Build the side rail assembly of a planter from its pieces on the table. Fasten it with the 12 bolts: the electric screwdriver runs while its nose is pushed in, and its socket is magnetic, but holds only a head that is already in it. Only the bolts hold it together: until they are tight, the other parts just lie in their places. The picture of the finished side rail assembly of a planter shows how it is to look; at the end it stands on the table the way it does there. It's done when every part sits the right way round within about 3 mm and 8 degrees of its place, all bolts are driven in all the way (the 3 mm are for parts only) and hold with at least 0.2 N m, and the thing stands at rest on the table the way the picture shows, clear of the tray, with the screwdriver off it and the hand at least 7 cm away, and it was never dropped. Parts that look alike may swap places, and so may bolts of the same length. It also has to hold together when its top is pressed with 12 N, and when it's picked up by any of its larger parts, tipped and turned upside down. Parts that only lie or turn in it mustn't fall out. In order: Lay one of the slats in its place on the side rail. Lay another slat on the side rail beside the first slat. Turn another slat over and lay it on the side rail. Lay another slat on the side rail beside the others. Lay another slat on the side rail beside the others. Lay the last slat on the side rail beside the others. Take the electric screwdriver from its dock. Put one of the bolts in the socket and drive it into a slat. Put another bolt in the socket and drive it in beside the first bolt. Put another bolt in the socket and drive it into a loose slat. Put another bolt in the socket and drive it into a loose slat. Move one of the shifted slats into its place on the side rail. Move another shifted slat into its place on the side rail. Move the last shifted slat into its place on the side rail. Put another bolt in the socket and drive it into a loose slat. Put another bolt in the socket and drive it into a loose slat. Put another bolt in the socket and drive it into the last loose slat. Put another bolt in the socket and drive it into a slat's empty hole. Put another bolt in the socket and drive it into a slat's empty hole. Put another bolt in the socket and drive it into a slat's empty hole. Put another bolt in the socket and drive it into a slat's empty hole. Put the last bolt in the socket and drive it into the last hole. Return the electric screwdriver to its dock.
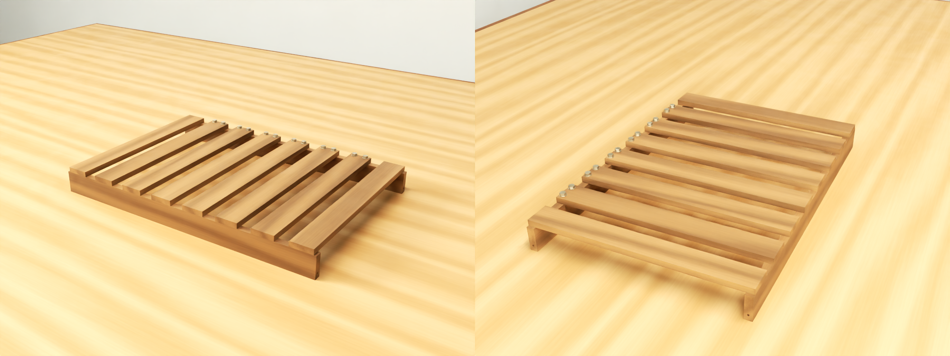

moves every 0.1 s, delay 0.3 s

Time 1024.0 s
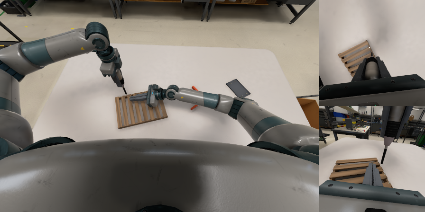C566 R449661331407537505507503600002e592623297 L442635343499600500507500600036e364572311

hold
hold
hold
hold
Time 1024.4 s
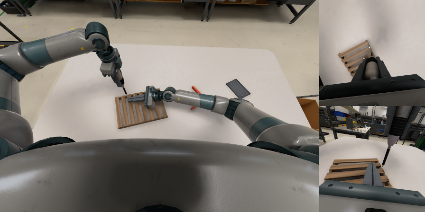C566 R447663330407535506506500600002e588625297 L442635343500600500507500600036e364572311

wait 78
L503497499
L504498499
L505499500
L505502500
L504503500
L503503499
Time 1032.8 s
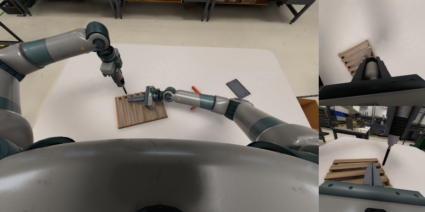C566 R447663330407535506506500600002e588625297 L443635343499600500507500600036e364572312

L502502499
L502502499
L501502499
L501502499
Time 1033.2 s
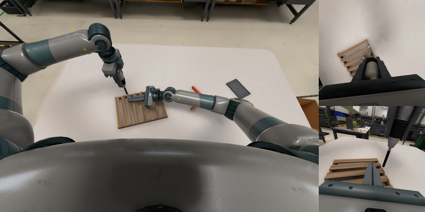C566 R447663330407535506506500600002e588625297 L443636344499600500506500600036e365573312

L500501498
hold
hold
hold
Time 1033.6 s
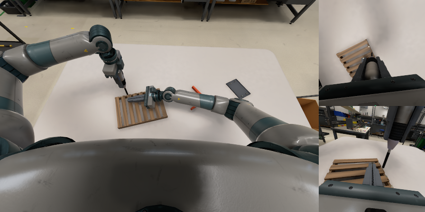C566 R447663330407535506506500600002e588625297 L444637344499600500507500600036e365574312

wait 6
Le503514497
hold
hold
hold
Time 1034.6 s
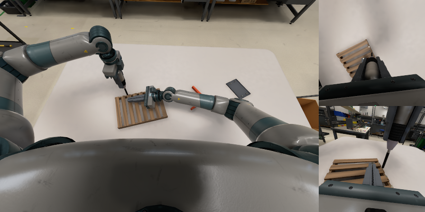C566 R447663330407535506506500600002e588625297 L443638343500600500507500600036e365575312

L501499500
hold
L501499500
L501499499
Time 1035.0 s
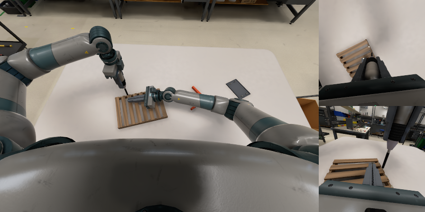C566 R447663330407535506506500600002e588625297 L443638343500600500507500600036e366578311

hold
L501499498
L501499498
hold
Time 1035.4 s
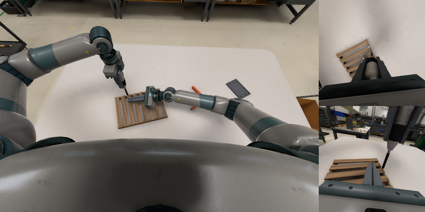C566 R447663330407535506506500600002e588625297 L443639344500600500507500600036e366578311

L500499499
hold
hold
hold
hold
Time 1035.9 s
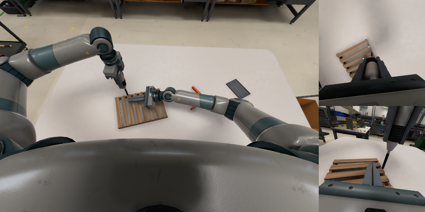C566 R447663330407535506506500600002e588625297 L443639344500600500507500600036e366578311

Le502506500
L501498499
L501499499
hold
hold
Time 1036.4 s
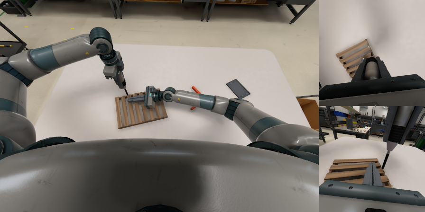C566 R447663330407535506506500600002e588626297 L443639344500600500506500600036e366579310

hold
R500499499
hold
hold
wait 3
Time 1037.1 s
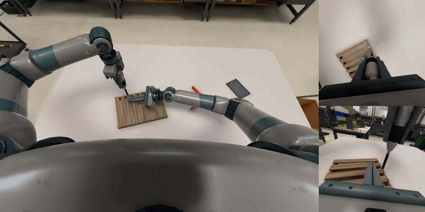C566 R446663330407535506506500600002e588625297 L443639344500600500507500600036e366580310

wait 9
L501498499
hold
L501499499
hold
L501498499
hold
L501499499
hold
hold
hold
L501498499
hold
L501499499
hold
L501498499
hold
hold
L501499499
hold
hold
R501500498
R501503498 L501498499
R501505498
R501507499 L501499499
R501506499
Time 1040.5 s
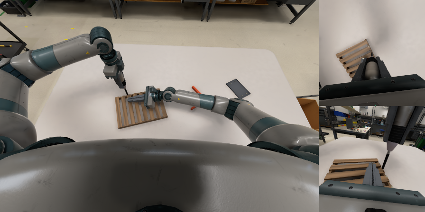C566 R446663330407535506506500600002e588625297 L443639344499600500507500600036e366580311

R501505499
R501504499
R501503499
hold
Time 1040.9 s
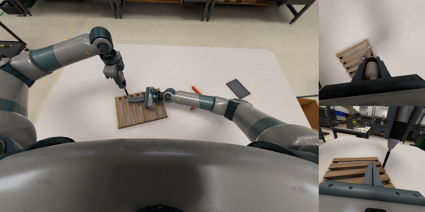C566 R447665330407535506506500600002e588626297 L443639344499600500507500600036e366580311

R501501498
R501501498 L501498499
R501501498
hold
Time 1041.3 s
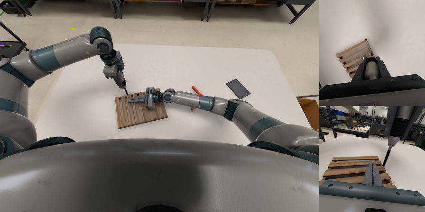C566 R447667330407535506506500600002e588626296 L443639344499600500507500600036e366580311

L501499499
hold
hold
hold
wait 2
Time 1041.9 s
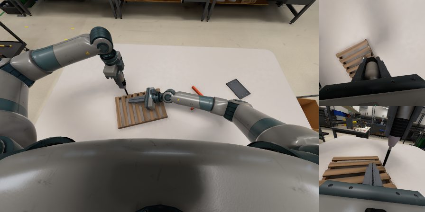C566 R447667330406535506506500600002e588626296 L443639344499600500507500600036e366580311

L501498499
Re495513485
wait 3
L501499499
hold
hold
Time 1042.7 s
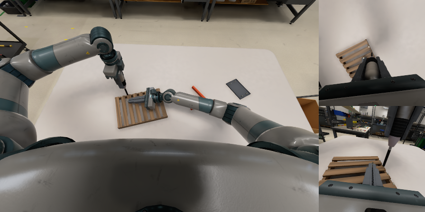C566 R447667330407535506506500600002e587630292 L443639344499600500507500600036e366580311

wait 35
L500500499
L500501499
L500502499
hold
L500502498
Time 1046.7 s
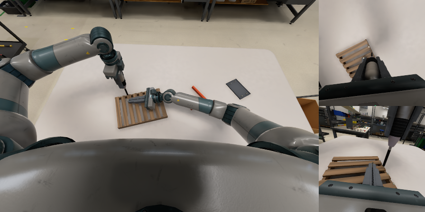C566 R447667330406535506507500600002e587630292 L443639344499600500507500600036e366580311

hold
L500502498
hold
L500502499
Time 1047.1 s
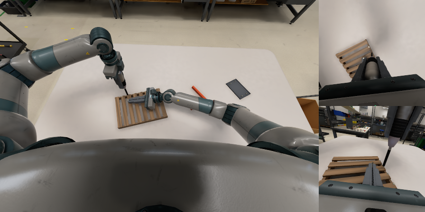C566 R447667330406535506507500600002e586630292 L443639344500600500507500600036e366580310

hold
L500502499
hold
hold
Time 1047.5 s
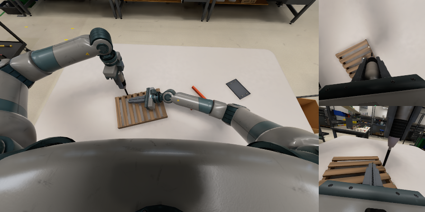C566 R447667330406535506507500600002e586630292 L443639344500600500507500600036e366580310

L500502498
hold
hold
L500503499
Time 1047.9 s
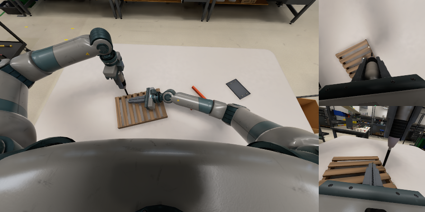C566 R447667330406535506507500600002e586630292 L443640344500600500507500600036e366580310

hold
hold
hold
hold
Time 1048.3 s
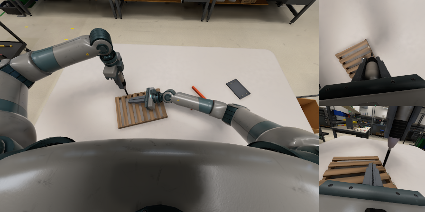C566 R447667330406535506506500600002e586630292 L443640344500600500507500600036e365580310

hold
hold
hold
hold
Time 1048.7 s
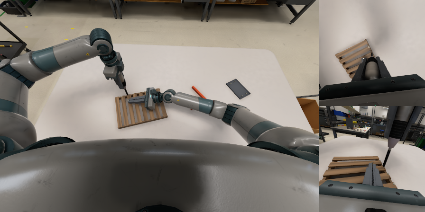C566 R447667330406535506506500600002e586630292 L443640344500600500507500600036e366580310

hold
hold
hold
hold
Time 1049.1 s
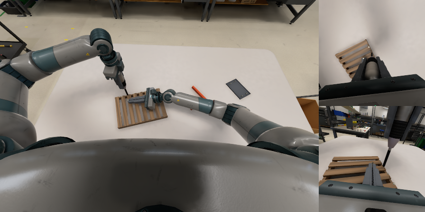C566 R447667330406535506506500600002e586630292 L443640344500600500507500600036e366580310

hold
L500502498e504514497
hold
hold
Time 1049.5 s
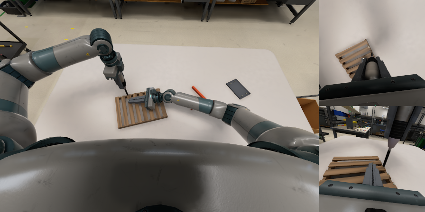C566 R447667330406535506506500600002e586630292 L443640344500600500507500600036e366580310

L500502499
hold
hold
hold
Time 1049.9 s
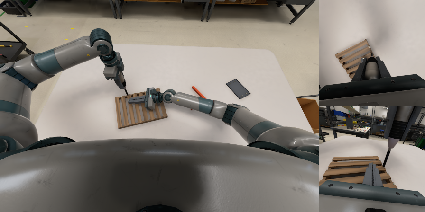C566 R447667330407535506506500600002e586630292 L443640344500600500507500600036e366583309

L501503498
hold
hold
hold
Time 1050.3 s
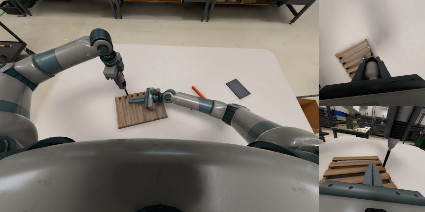C566 R447667330406535506506500600002e586630292 L443640344500600500506500600036e366583309

L500502499
L500502499500500500500
hold
L500503499
